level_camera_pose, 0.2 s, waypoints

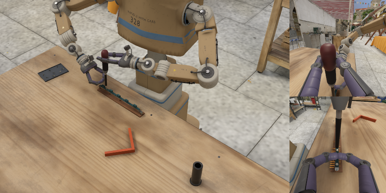R -236 1121 1350, 64 50 -58, -67 -1 -74, 0, tips 0 -6 129, 0 5 130. L -202 936 1345, -90 0 44, 44 -6 90, 16, tips 0 -6 151, 0 -39 157. Base. Camera 1178, -1 67 74, 100 1 0
R441780588564550442433499426000t500500500i500500500 L449734586410500544544494590016t500500500i500500500 B500500500

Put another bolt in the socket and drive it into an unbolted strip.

Rt500502499i500496497 L446733590411511544544498590001t503449460i497565483
